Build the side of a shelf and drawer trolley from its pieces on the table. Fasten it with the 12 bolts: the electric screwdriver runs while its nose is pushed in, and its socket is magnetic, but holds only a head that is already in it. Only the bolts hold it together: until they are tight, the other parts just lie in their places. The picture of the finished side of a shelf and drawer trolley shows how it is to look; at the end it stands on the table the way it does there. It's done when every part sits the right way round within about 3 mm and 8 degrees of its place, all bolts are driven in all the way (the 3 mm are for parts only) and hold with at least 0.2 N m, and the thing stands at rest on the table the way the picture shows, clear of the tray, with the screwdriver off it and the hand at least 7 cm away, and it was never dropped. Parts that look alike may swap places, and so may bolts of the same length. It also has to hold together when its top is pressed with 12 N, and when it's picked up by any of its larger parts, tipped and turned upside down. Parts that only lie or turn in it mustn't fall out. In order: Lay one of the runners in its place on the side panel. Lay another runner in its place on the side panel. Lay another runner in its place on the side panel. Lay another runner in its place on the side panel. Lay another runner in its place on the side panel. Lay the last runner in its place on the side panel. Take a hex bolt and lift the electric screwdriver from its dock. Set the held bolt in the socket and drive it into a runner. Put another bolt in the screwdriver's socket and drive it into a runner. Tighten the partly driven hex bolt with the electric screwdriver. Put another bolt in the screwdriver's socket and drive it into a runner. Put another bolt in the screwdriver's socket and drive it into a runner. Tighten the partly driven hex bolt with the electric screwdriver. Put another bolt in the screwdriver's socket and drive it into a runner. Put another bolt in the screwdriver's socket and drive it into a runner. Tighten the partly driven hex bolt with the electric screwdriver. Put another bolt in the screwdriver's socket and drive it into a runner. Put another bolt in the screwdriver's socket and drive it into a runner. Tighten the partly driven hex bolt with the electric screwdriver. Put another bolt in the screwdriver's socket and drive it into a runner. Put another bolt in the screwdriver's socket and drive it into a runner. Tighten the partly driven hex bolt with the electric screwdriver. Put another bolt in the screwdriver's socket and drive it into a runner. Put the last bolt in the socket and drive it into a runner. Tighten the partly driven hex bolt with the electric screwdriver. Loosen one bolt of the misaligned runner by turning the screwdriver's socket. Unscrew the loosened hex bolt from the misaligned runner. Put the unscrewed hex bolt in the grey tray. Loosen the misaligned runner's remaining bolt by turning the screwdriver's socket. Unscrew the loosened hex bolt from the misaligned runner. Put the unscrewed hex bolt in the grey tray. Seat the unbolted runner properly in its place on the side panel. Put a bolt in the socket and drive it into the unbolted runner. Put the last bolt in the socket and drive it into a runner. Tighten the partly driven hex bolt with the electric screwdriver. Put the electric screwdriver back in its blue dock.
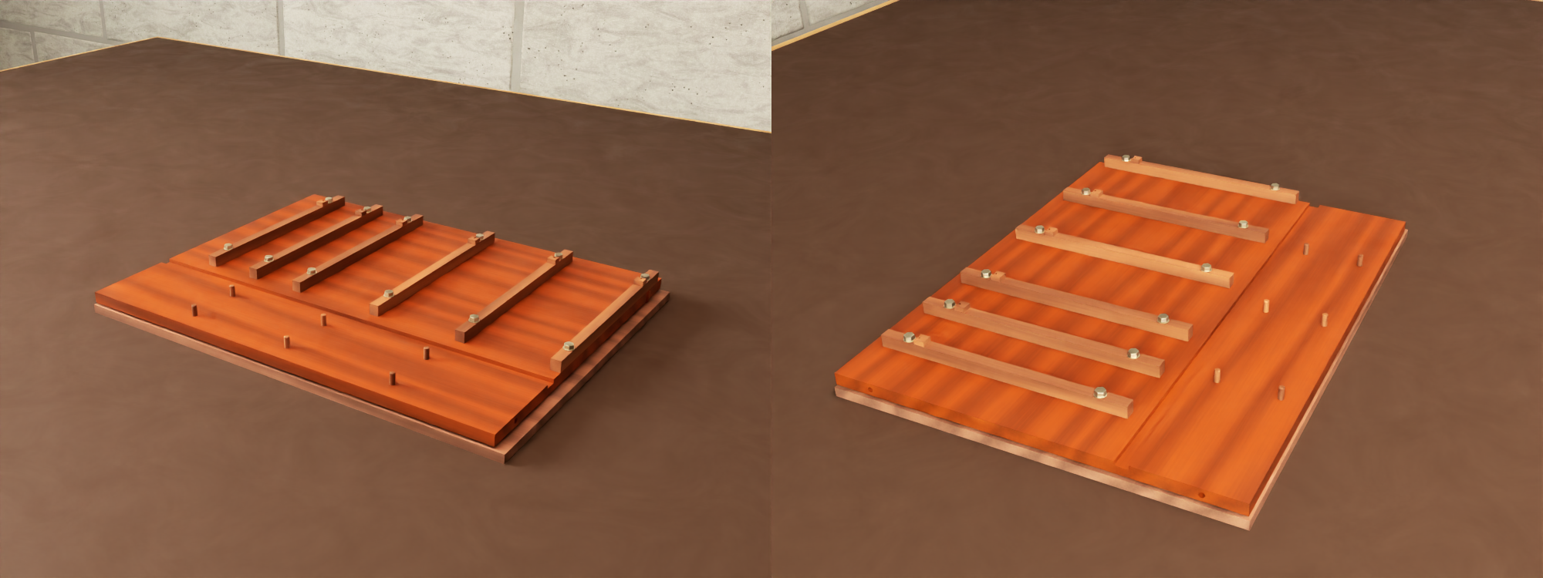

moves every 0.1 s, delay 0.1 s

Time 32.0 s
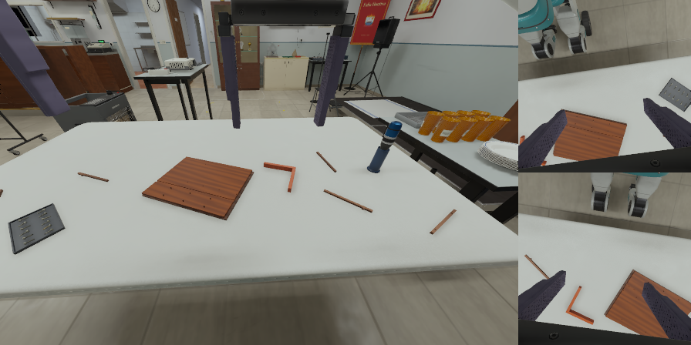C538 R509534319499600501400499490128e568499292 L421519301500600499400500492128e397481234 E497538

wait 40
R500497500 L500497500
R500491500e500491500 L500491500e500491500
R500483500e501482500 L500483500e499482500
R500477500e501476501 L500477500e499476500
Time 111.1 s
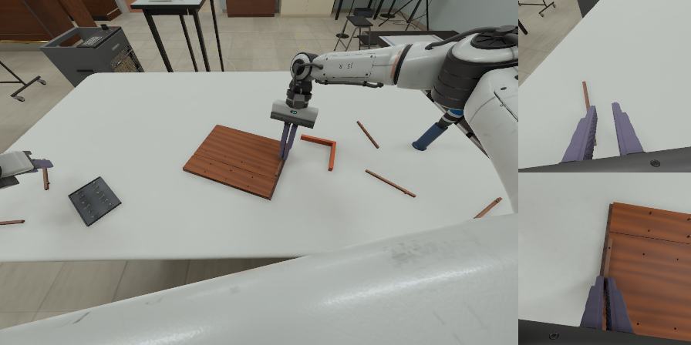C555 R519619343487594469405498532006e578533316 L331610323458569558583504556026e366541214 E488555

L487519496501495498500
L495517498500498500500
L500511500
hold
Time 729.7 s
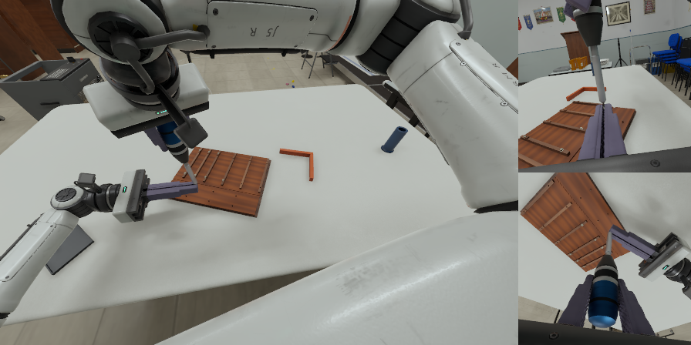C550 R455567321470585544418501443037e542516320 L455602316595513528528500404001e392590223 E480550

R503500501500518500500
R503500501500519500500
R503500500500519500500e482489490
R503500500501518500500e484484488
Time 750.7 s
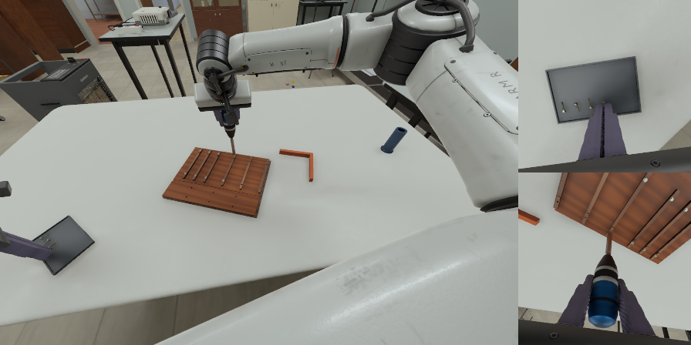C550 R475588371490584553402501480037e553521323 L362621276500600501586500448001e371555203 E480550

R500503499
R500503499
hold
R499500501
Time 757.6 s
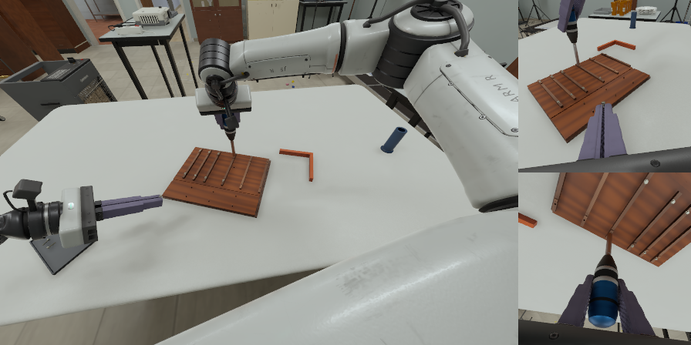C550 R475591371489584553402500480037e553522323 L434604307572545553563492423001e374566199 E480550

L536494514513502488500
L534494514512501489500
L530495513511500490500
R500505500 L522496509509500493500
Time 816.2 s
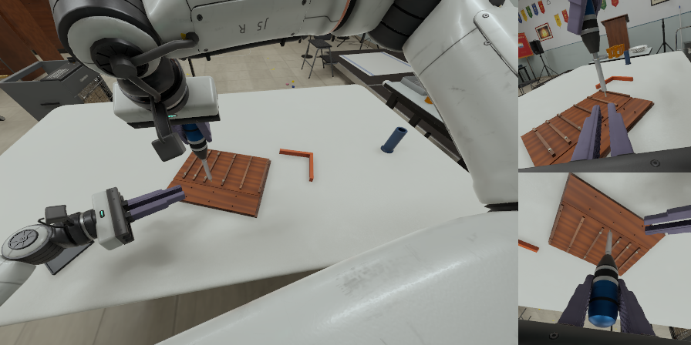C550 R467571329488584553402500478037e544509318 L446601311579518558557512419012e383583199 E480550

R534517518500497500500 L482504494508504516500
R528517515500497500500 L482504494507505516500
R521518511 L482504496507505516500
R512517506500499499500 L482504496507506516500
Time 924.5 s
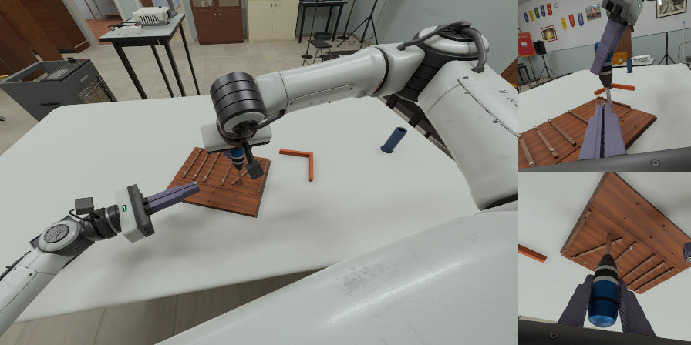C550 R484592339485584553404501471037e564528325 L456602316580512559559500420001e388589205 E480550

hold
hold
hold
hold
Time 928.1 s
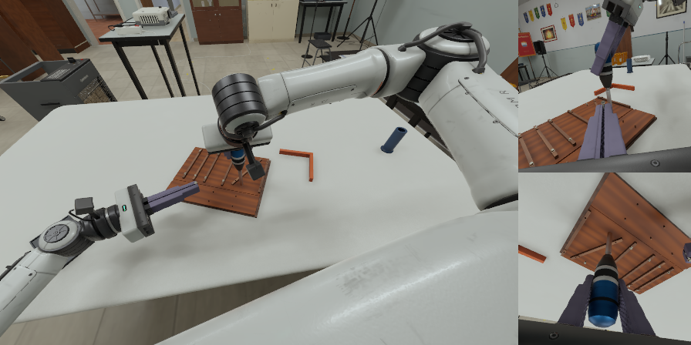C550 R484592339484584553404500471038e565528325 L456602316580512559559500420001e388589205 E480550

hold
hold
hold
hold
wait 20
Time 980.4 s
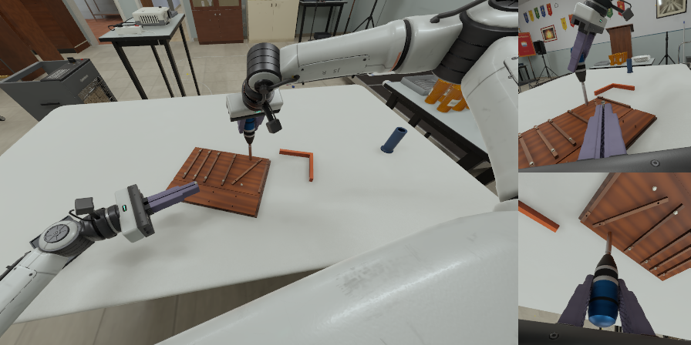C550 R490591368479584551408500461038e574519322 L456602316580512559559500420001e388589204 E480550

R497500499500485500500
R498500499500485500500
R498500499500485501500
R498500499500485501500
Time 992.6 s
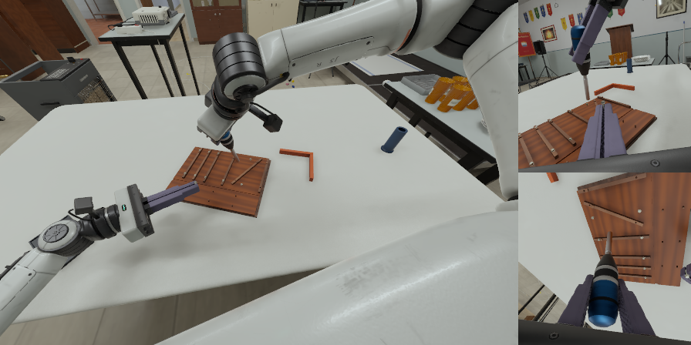C550 R472580345466581548448526419038e566511320 L456601316580512559559500420001e388589204 E480550

R475471466491493505500
R476472466491493505500
R477475468491493504500e491492497
R480480472492494504500
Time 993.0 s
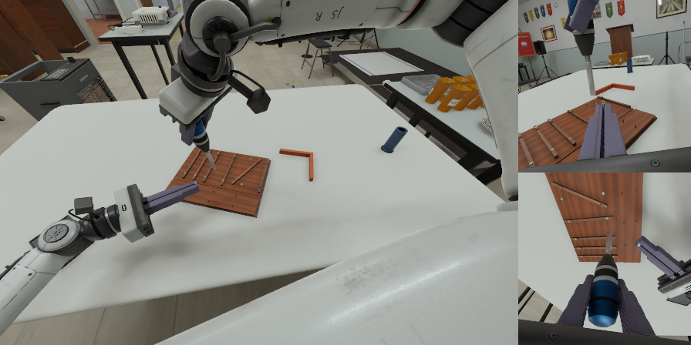C550 R461568330456584532456511411038e562507319 L456601316580512559559500420001e388589204 E480550

R484489479494496504500
R491502488497497502500
R497509496499499501500
hold
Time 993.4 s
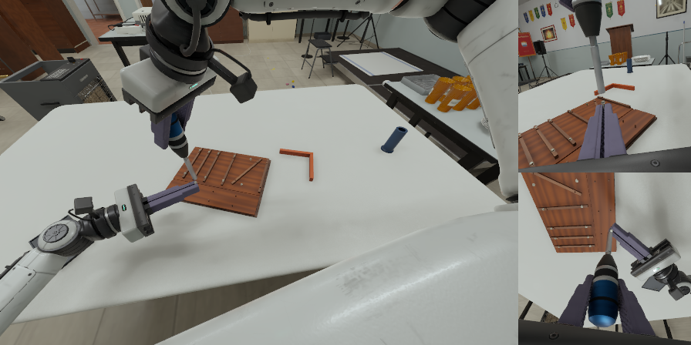C550 R454563320451585521462501408038e559506318 L456601316580512559560500420001e388589204 E480550

hold
R500499499
hold
hold
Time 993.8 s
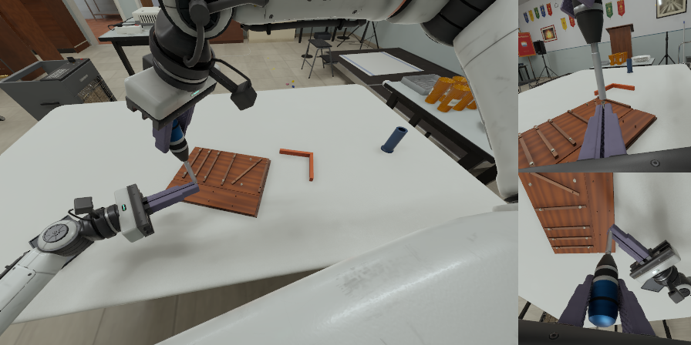C550 R454565320450584521462500408038e559507319 L456601316580512559559500420001e388589204 E480550

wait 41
R501500500
R500500501
R500501501500501500500
R500502500500502500500
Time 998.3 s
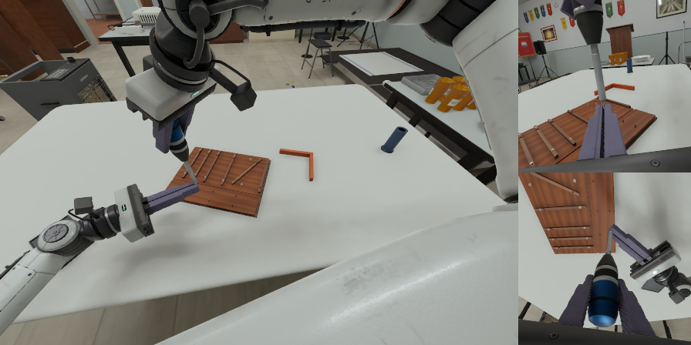C550 R454565320450584521461500408038e559507319 L456601316580512559560500420001e388589204 E480550

R501502500500504500500
R501501501500506500500
R501501502500511500500
R502500502500516500500
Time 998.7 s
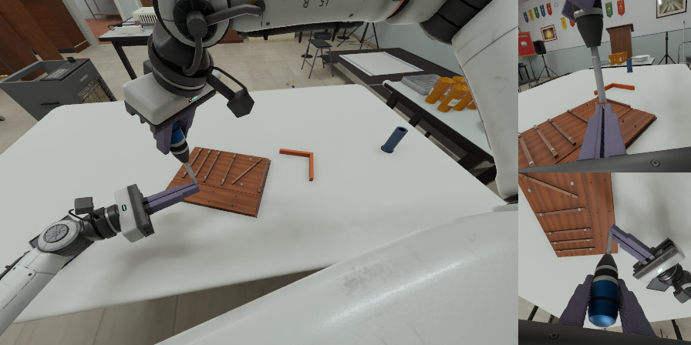C550 R454567321452584525454500411038e558507318 L456602316580512559559500420001e388589204 E480550

R502499502500518499500
R502500502501518499500
R502500502501518500500
R503500502500519500500
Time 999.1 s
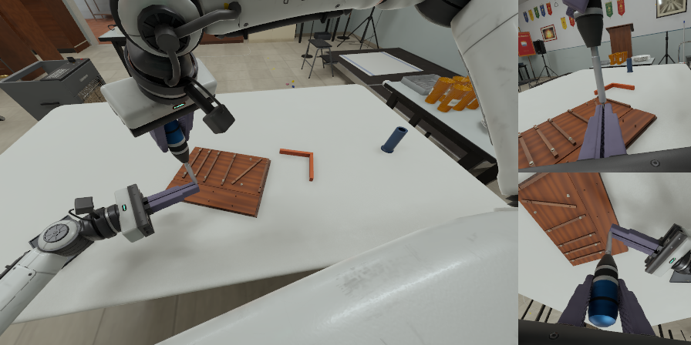C550 R455567321461584537432500427038e552502316 L456602316580512559559500420001e388589204 E480550

R502500502500519500500e481488490
R502500501500518499500
R502499501500518500500
R503500502500519500500 L500499500
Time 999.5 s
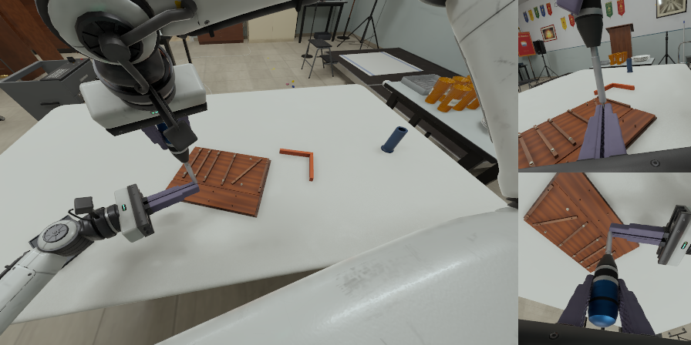C550 R456566322474584547414501450038e544497312 L456601316580512559559500420001e388589205 E480550

R503500501500519500500
R503500500501518500500
R503499500501518500500
R503499500500518500500
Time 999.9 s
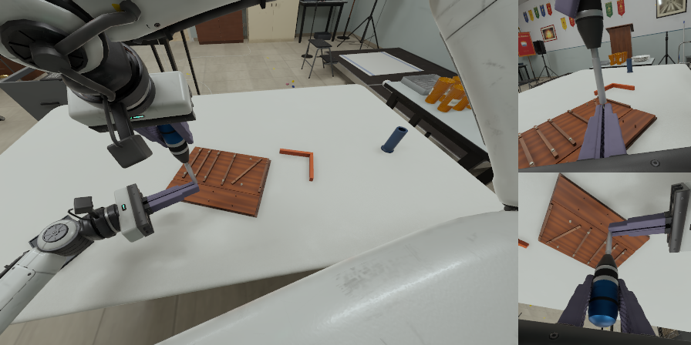C550 R457567322488584553403501477038e535495307 L456601316580512559559500420001e388589204 E480550

R503499500500518500500
R503499500500519500500
R502499499500517500500
R502500499501513500500
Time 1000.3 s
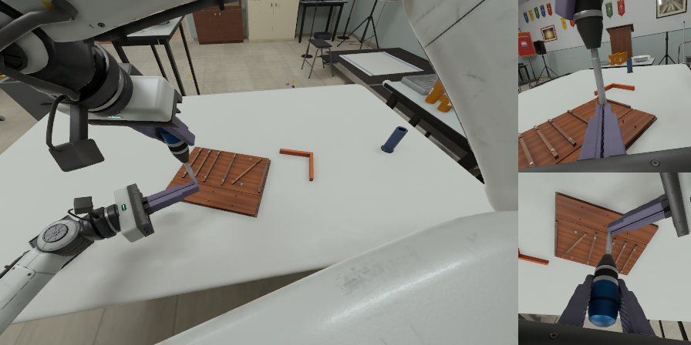C550 R458567321504584554400501506038e527495303 L456601316580512559560500420001e388589204 E480550

R501500500500504500500
R499499501500492500500
R499499501500490500500
R499499500500495500500
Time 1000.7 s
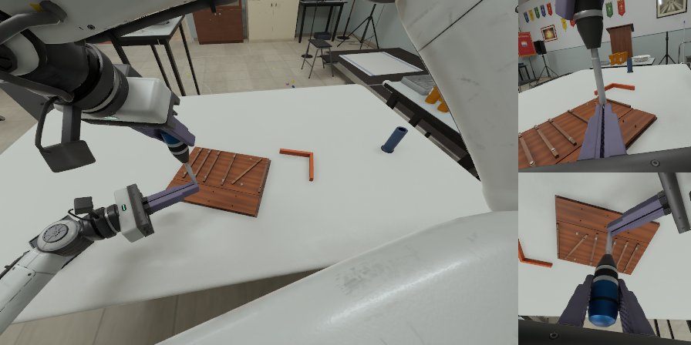C550 R458567321504584554400501506038e525496303 L456601316580512559560500420001e388589204 E480550

hold
hold
hold
hold
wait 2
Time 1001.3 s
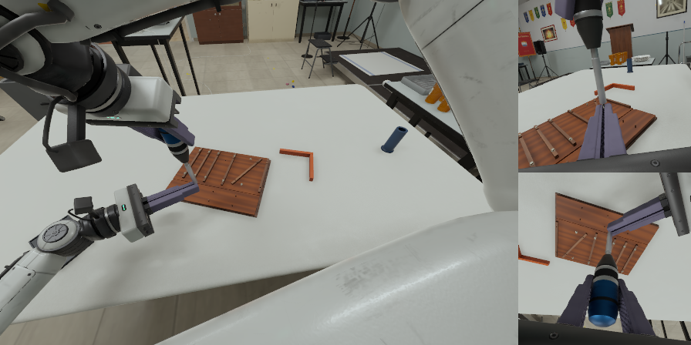C550 R458567321503584554400501503038e526495303 L456601316580512559560500420001e388589204 E480550

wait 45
L500500500500500500514
L500500500500500500510
hold
hold
R503498501 L497500497
R509497504 L491499493501500501500
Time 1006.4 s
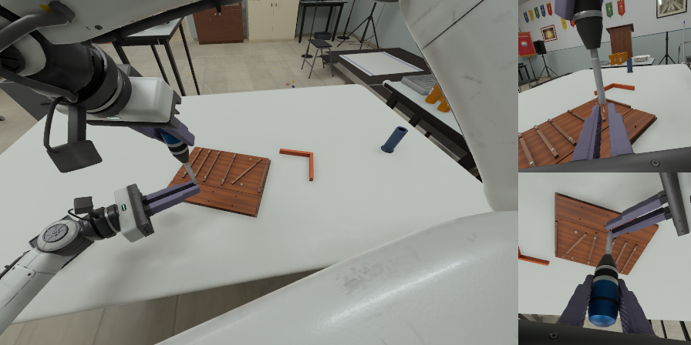C550 R457567322503584554400501503038e526496303 L456601316580512559560500420011e388589204 E480550

R517499507 L483499490502501503500
R527504509 L477500489504501508500
R535509510e532496510 L475501491506502512500
R541512511 L477502493507503515500
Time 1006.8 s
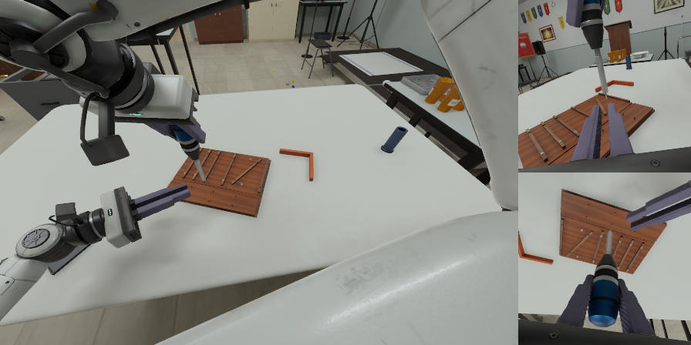C550 R465567325502584554400501503038e534495306 L449601312579515559559506419011e385586200 E480550

R542514510 L478503496508504516500
R542515510 L480503496508505516500
R541514511500501500500 L480503496508505516503
R541513511 L479504496508505516500
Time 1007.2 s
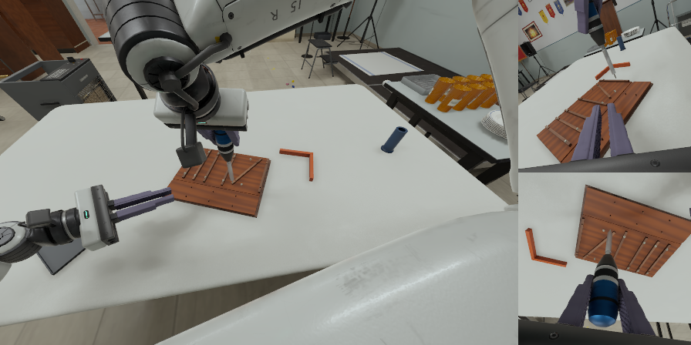C550 R483574330502584554400501503038e551495312 L439602309578527557550528418011e381580198 E480550

R537514509 L479504496508506516500
R527514506e524505502 L479504496507506516500
R517514504 L479504495507506516495
R509515501 L478503495507507516500
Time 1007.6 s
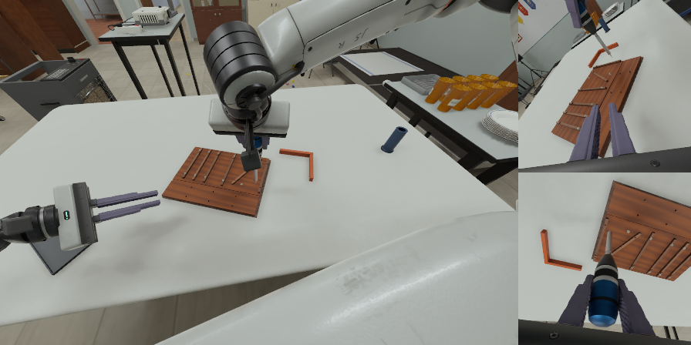C550 R498581335502584554400500504038e565499314 L429604308574540554533548419014e378575197 E480550

R504513500 L478503496507508515500
L479503497507509515504
L479503497506509515500
L479503496506509515500
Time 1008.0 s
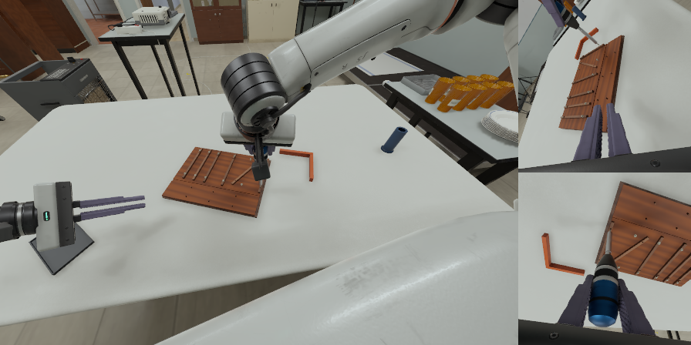C550 R501586335503584554400501504038e567501315 L419605306569552550510562422008e377572198 E480550

L480503496506509515500
L480503496506510515500
L479503495505510514503
L478503495505511514503
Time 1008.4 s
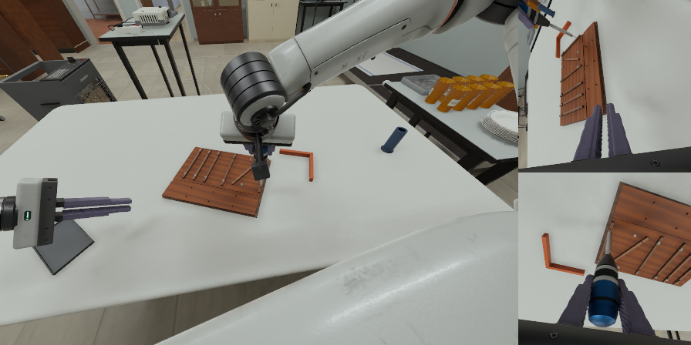C550 R501586335503584554400501504038e566501315 L410606304563563546483568429008e375569199 E480550

L478503495504511514503
L479504496504511514503
L479504497504512514503
L479503497504513513496
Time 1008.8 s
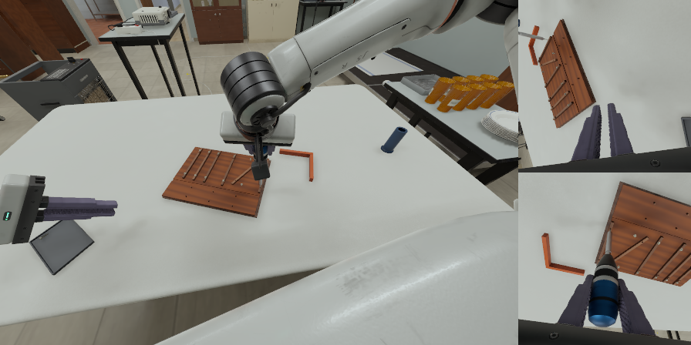C550 R501586335503584554400501504038e566501315 L400607302556573540457566438011e374567201 E480550

L478503496503513513500
L478503495503513513500
L478502495503513513500
L478503495502513512500
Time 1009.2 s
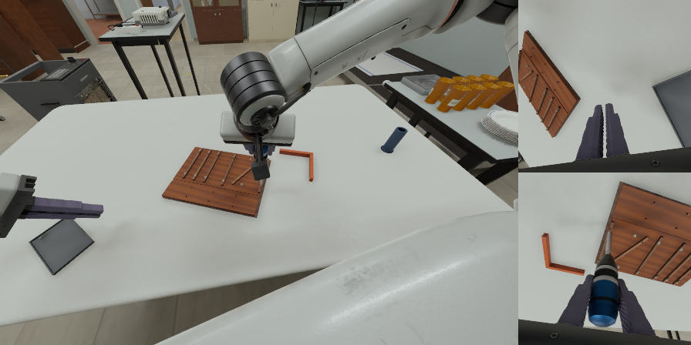C550 R501586335503584554400501504038e566501315 L391608301547581533433558453005e374565204 E480550

L478503495502514512500
L478503495502514512500
L478502494501514512500
L478501494500515512504
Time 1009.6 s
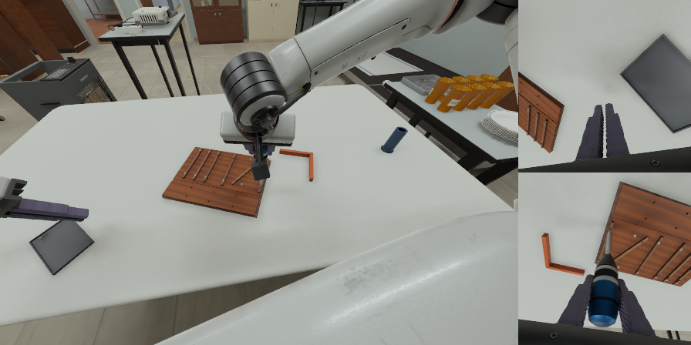C550 R501586335503584554400501504038e566501315 L381609299538588527416545471005e373564207 E480550

L478501496500515511504
L479502496500515510504
L479503495499515510495
L477502495499515511500
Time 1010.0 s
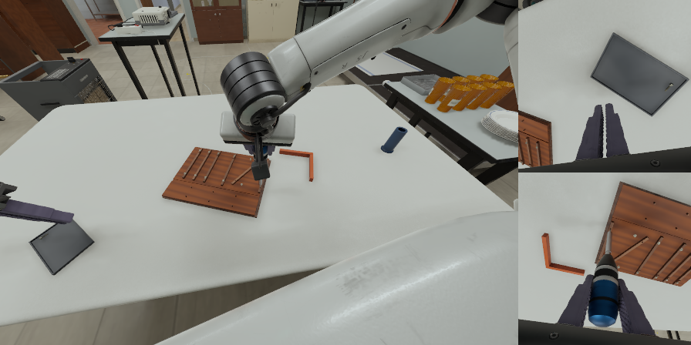C550 R501586335503584554400501504038e566501315 L372609297528594519405530492005e373562211 E480550

L477502495499516510500
L477502495498516510500
L477502495498516510500
L478501495497516509500
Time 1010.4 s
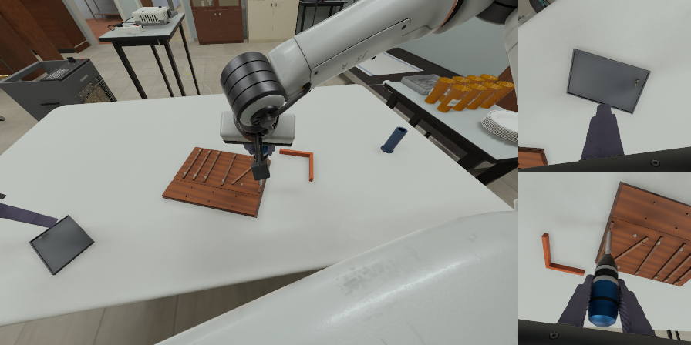C550 R501586335503584554400501504038e566501315 L362610294517598511402515516000e373560215 E480550

L478502494497516508500
L477502495497516508500
L479505496496515508500
L484512497497512506500
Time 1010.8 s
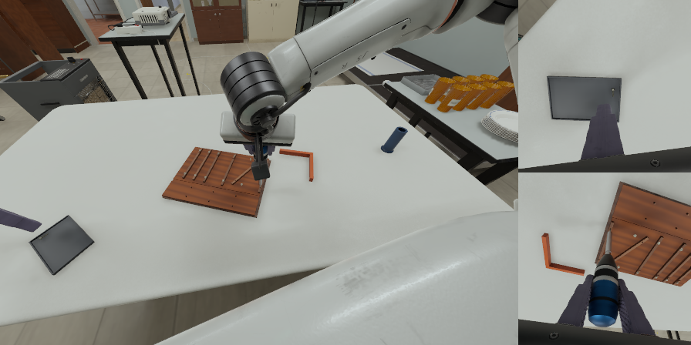C550 R501586335503584554400501504038e566501315 L353611292507600503408505539000e373559218 E480550

L488517497498508504500
L494519497499504503500
L499515499
L500507500
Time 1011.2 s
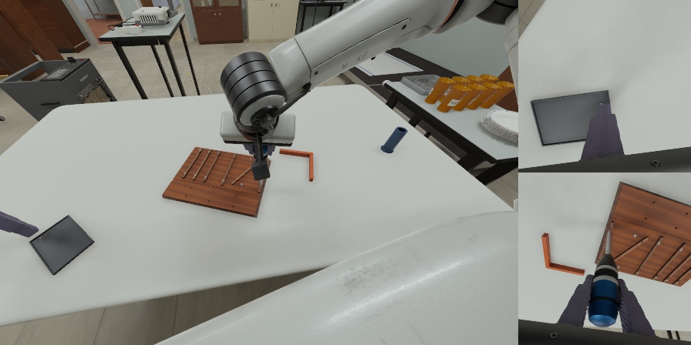C550 R501586335503584554400501504038e567501315 L348618291500600499414501551000e374560219 E480550

hold
hold
hold
hold
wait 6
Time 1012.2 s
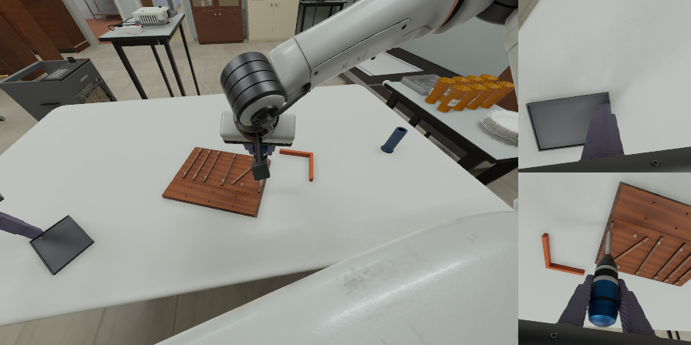C550 R501586335503584554400501504038e566501315 L348619291500600499414500551000e374560219 E480550

hold
hold
hold
hold
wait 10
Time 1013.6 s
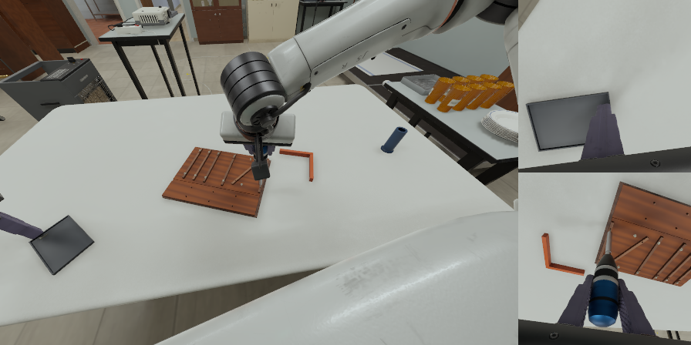C550 R501586335503584554400501504038e566501315 L348619291500600499414500551000e374560219 E480550

hold
hold
hold
hold
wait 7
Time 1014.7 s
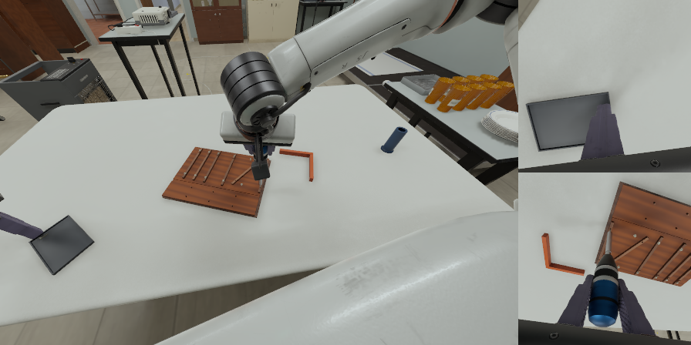C550 R501586335503584554400501504038e566501315 L348619291500600499414500551000e374560219 E480550

hold
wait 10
R500500499 L500502500
R500502499 L500506500
R499503499 L500507500500501500500
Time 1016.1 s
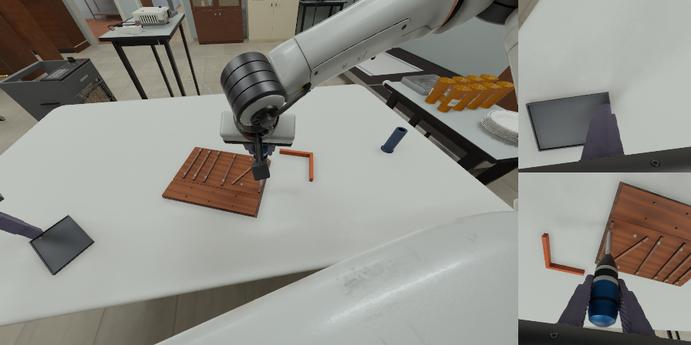C550 R501586335502584554400500504038e566501315 L348620291500600499414500551000e374561219 E480550

R499502499 L499506500
L500504500
R500500501 L502502500
L504502499
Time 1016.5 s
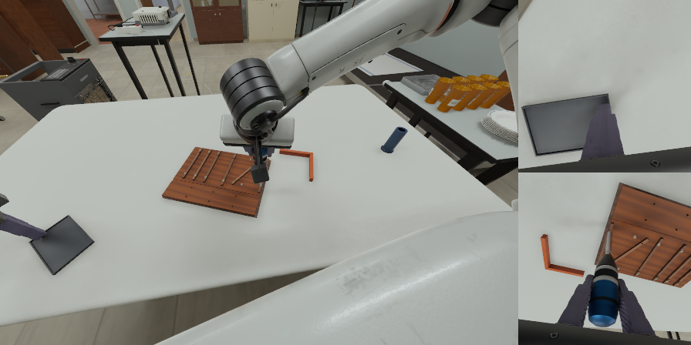C550 R501587335503584554400501504038e566502316 L348622291500600499415500552000e374561219 E480550

R502499501 L505502497
R503499499 L506502496e497497493
R501499497501500500500 L507502495
R499499497 L507500498500500500514
